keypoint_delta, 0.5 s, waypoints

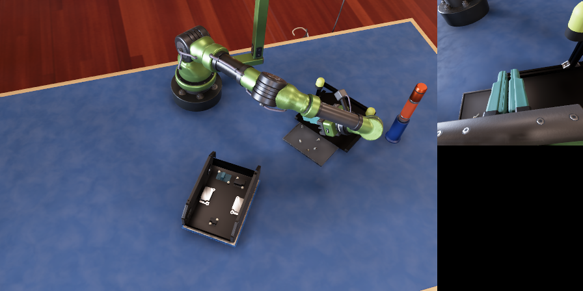R 279 1036 837, -64 49 60, 68 0 73, 6. Camera 1086, 0 82 57, 100 0 0

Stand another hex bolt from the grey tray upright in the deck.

R502511504499490507492490501
